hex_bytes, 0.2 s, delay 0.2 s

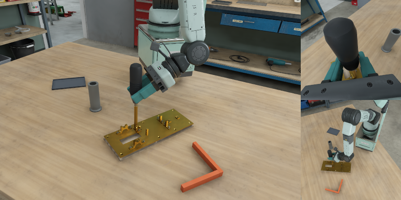R -35 350 592, -80 54 -26, -32 -2 95, 41. Camera 506, 2 53 85, 100 -4 0

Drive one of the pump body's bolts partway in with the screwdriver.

809819809800800800FC3
